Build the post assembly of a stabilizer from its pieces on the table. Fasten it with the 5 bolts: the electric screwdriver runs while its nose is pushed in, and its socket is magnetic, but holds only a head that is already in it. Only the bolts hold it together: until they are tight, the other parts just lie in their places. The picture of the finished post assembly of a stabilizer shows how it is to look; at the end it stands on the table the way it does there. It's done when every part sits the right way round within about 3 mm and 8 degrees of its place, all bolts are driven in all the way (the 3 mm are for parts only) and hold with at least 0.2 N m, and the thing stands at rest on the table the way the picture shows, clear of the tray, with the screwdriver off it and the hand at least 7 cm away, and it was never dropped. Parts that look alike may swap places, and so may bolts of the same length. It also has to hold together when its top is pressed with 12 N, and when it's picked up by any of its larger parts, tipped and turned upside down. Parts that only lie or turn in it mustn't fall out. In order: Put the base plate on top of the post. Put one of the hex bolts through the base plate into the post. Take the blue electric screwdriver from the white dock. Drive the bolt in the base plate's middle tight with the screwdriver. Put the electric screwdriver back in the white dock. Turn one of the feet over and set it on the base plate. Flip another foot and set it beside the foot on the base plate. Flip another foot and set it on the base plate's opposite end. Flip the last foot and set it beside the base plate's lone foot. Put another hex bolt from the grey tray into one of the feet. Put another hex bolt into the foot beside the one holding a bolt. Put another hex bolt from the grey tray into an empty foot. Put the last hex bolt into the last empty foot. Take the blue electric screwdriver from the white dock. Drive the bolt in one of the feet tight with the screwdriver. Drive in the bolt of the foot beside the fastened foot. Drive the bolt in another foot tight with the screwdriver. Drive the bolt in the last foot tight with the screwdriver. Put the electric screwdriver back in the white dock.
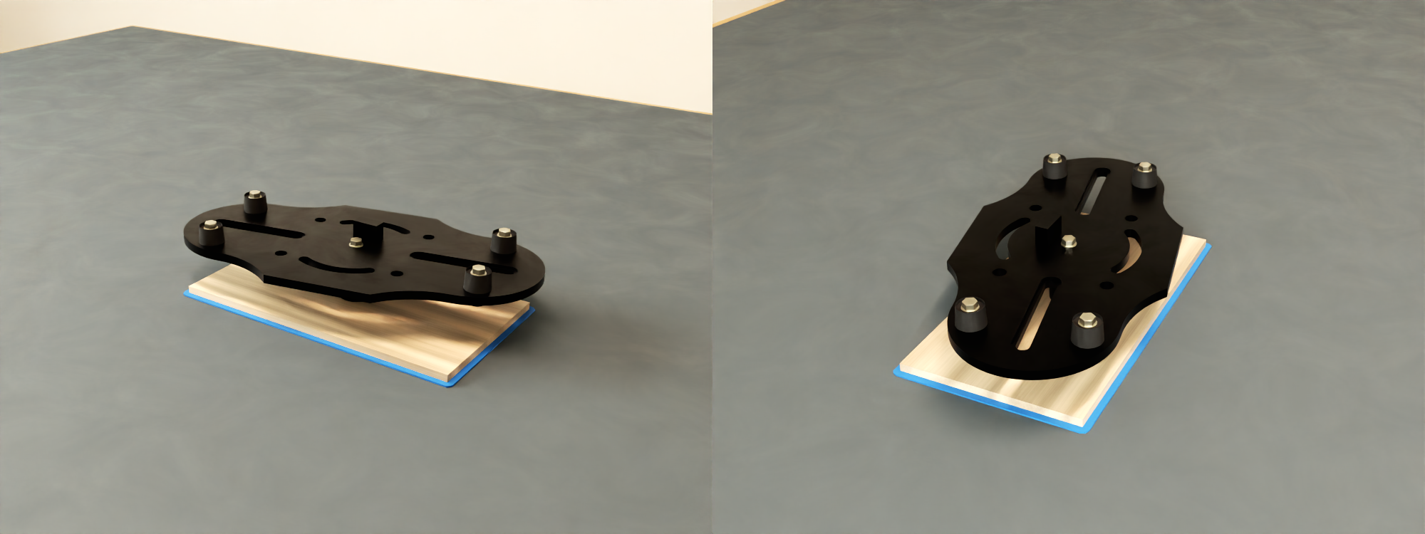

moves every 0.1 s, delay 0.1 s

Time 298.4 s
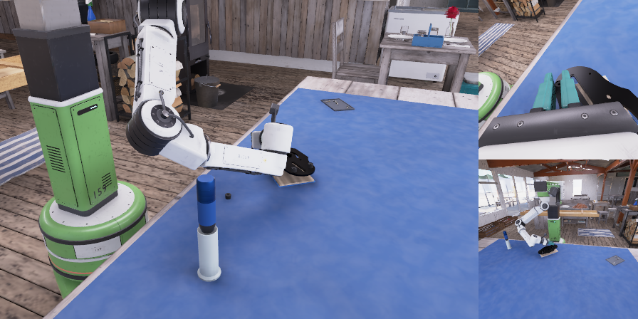C527 R520626526489545589599501512015e456578436

hold
hold
hold
R500500500500500500513
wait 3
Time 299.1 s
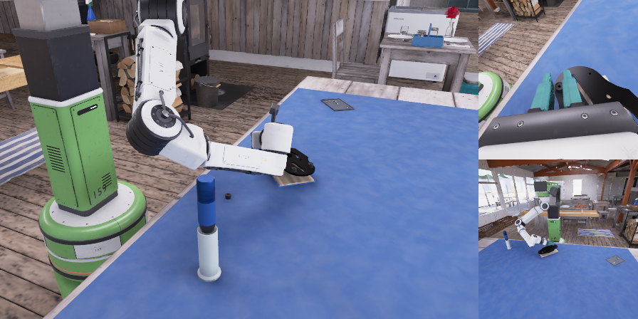C527 R520627526489545588599501512028e456578436

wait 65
R499499500
R500498500
R500497500
R500496498498501499500
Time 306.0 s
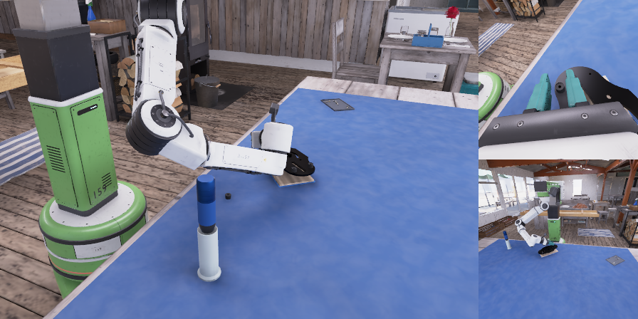C527 R520626526489545588599501512028e456578436

R498494495495502499500
R496493490492504500500
R494493485488506500510
R492493477484508500500
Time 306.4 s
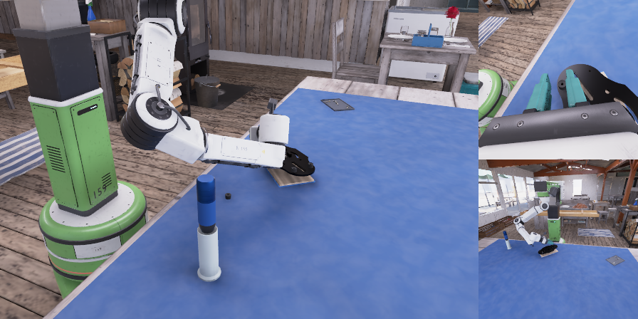C527 R519624523493553585600501508028e455573433

R490493471480510500500
R487496464476512501500
R485499459473513502500
R483501456472513504500
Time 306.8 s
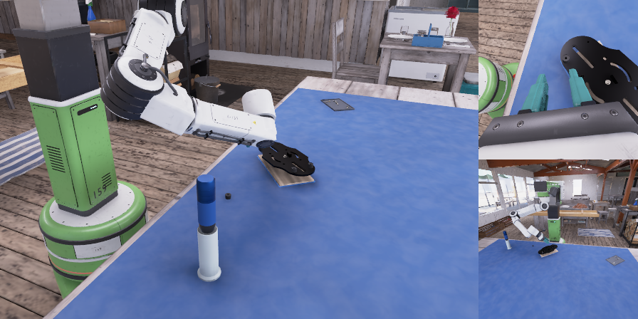C527 R514622510504577564600502492038e450553425

R482504455472513505500e512437494
R481507455472514507500
R481509454472514508500
R482510455472514510500e524477503
